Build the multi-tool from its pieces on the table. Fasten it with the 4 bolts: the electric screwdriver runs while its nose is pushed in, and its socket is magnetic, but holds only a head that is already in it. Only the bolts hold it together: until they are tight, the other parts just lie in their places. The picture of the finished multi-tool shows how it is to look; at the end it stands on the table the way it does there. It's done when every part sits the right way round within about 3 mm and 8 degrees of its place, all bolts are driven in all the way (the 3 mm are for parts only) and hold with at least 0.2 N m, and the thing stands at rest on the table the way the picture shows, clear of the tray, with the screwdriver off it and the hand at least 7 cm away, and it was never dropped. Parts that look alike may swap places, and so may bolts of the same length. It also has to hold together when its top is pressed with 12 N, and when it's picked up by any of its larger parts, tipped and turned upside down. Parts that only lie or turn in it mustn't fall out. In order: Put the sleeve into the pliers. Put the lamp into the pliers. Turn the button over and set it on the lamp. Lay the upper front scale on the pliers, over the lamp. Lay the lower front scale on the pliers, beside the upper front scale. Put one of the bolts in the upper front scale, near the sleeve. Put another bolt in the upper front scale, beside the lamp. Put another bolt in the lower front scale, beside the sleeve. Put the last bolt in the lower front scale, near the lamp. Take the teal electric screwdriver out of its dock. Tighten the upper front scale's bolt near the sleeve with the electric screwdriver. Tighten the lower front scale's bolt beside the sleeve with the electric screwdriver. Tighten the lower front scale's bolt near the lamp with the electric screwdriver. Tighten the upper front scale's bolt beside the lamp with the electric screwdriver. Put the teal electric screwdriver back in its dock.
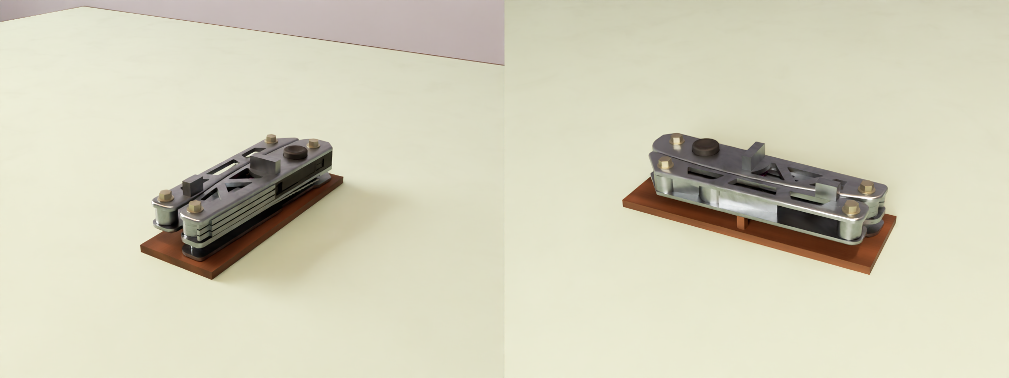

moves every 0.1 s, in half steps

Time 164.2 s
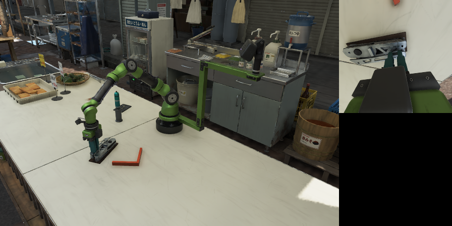C526 R409686512499600500471500404013e447592570

R500506500
R500504500
R500504500
hold
R499502498500500500514
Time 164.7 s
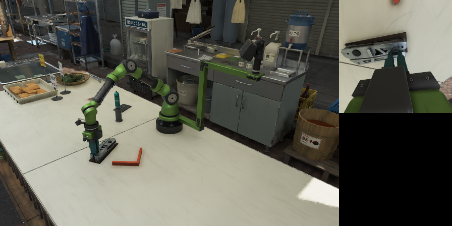C526 R409687512499600500471500404013e447593570

R499502498500500500508
R500502500
hold
hold
hold
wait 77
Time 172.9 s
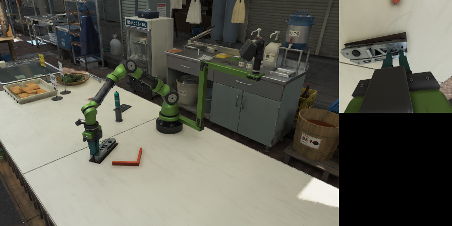C526 R408687512499600500471500404021e447593570

R500496500
R502492499
R502482499
R501472502
R499462509499504503500
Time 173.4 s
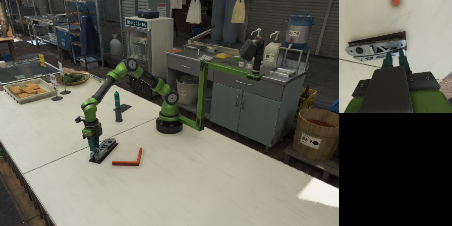C526 R409682513499600500471499404021e448591570

R500456522500510504506
R500452540502516506500
R499452558504524509500
R497454572504530511500
R498458584507536512500
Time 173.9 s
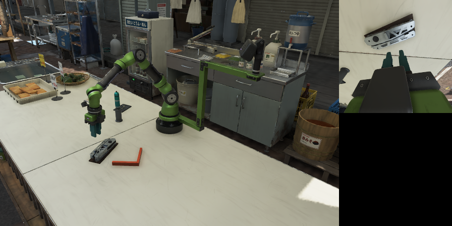C526 R408669527490599503451498413021e458580578

R497460589507538512500
R494460586507536512500
R494462586509536512500
R496462587511538511500
R495458589512538510500
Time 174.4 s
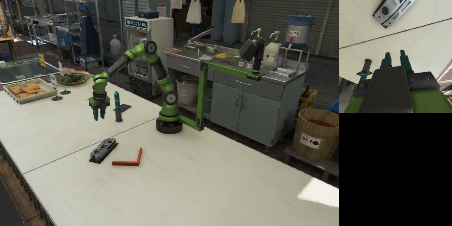C526 R407658552482597516423496436027e472571586

R494454592512538510500
R493454595514538510500
R494456592514538510500
R494456592514538508500
R498456597515538507500
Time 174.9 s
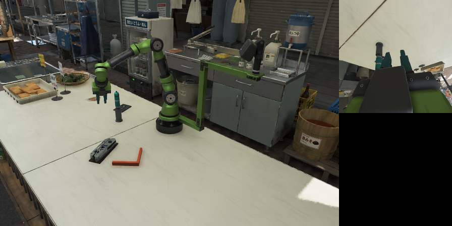C526 R405645578483592534406494467027e481567589

R503460597517538504500
R506462594517540504500
R506468594517540504500
R502478596516538503500
R500486596515538501500
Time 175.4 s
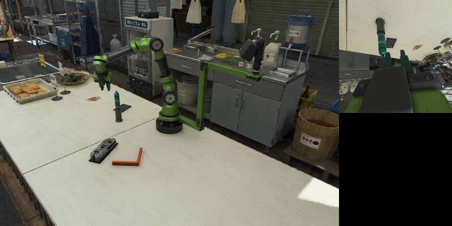C526 R406637605496585552400493503027e482567591

R501494598517538500500
R503498599516538498500e464512518
R505498603516538498500
R504506597516538498500
R505522586516538496500
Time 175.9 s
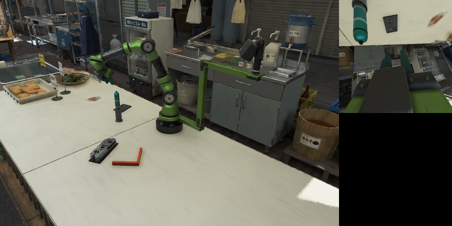C526 R407637632519577561408491539027e472571596

R507538576517538494500
R510550567516538492500
R509560557514538492500
R506568549512536493500
R505574547512536491500
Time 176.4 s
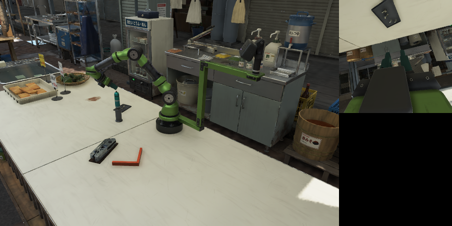C526 R409653649547566559427490568027e453582600

R506578551511536489500
R506578549511536489500
R504580545511538489500e429598522
R503578542508536488500e436608518
R503572537507530489500
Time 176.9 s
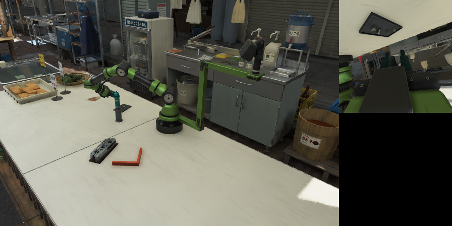C526 R410675662572554544454489588027e434607607

R503562531505524492500
R500550522504516494500e478578515
R498534511503508497500
R499518503502504499500
R501508502
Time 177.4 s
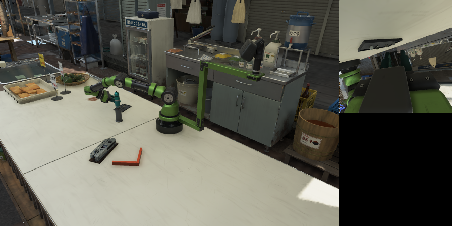C526 R410685666579550536465488593027e428626611

hold
hold
hold
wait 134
R503502501500498500488
R505502502
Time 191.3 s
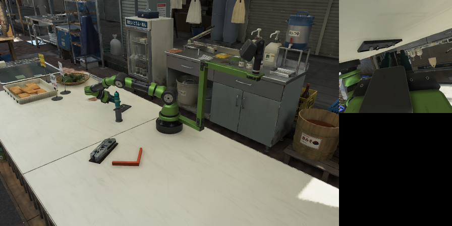C526 R411686666579550537464488593027e428626612

R512506504500494500500
R521510509500490500500
R523512510500490500500e503474484
R522514509500492500500
R517516506500494500500
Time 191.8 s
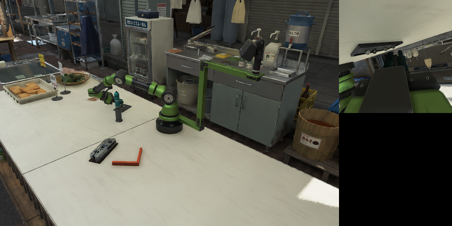C526 R416688669576550543457488590015e429620609

R512516504
R508512503
R503510503
R501506502
R500504500
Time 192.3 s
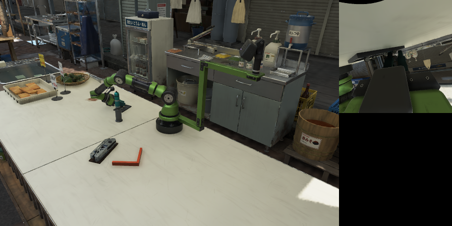C526 R418692669575550543456488589015e429620610

R500502500
hold
R500500500500500500484
hold
hold
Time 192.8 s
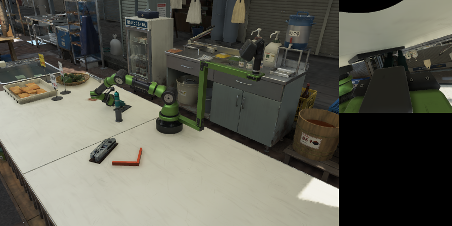C526 R418692669575550543456488589014e429620610

hold
hold
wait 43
R500496500
R500492500
R500484500
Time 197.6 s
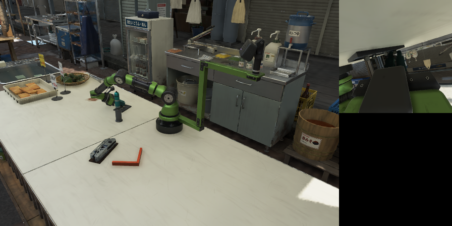C526 R418691669575550543456488589010e429620609

R500474500
R499462498498500501500
R502452493
R503442484500502504500
R500434472498504507500
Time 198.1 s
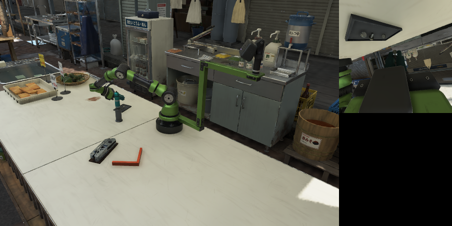C526 R418678667574552542457488590010e432611607

R498428462495504508500
R496424456493504511500
R497422452494506513500
R497422448494506513500
R498422445494506513500
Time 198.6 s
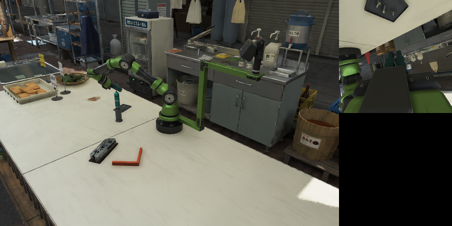C526 R417656654569563536462488592010e441594600

R499420447494506513500
R500424444494508513500
R500434438496508512500
R498450428496506512500
R497466418494506513500
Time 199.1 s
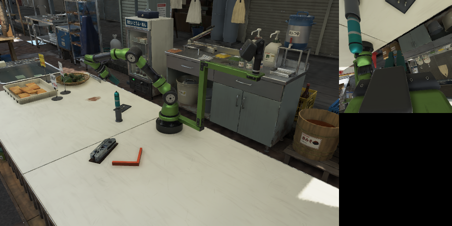C526 R417638636561573529469488594010e452583593

R498480411494506513500
R497490407494506513500
R496498405494506513500
R497502403497506514500
R497506401497506514500
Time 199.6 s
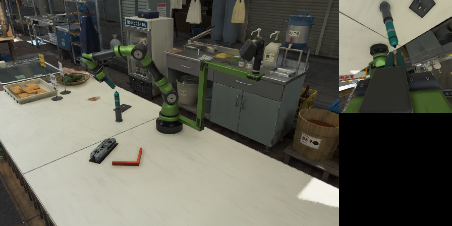C526 R416637609552582523476489596010e461577586

R495508401495506515500
R496512403495506515500
R498516404495506515500
R499522406495506515500
R497530407497506514500
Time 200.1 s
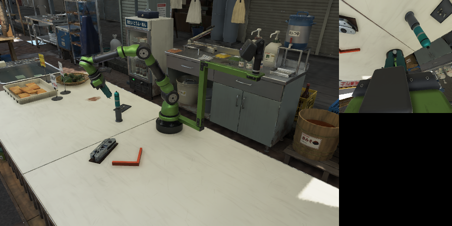C526 R416642582542589516483490598010e467574581

R495538408497506514500
R496542410497504514500
R496542412496506517500
R498540411496506517500
R498540411497506516500
